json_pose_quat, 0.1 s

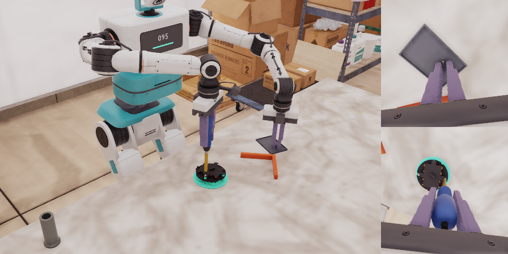R 522 -124 187, -1 0 -100, 34 -94 -1, 35. L 547 245 16, 1 0 -100, 82 57 0, 9. Base. Camera 1320 -933 911, -63 58 -51, 67 74 1
{"right": {"position": [0.522, -0.124, 0.187], "rotation": [0.002, -0.985, -0.175, 0.002], "gripper": 0.035}, "left": {"position": [0.547, 0.245, 0.016], "rotation": [0.003, 0.466, 0.885, 0.000], "gripper": 0.009}, "base": [0.000, 0.000, 0.000]}

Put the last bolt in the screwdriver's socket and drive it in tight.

{"right": {"gripper": 0.025}, "left": {"position": [0.546, 0.245, 0.015], "gripper": 0.006}}
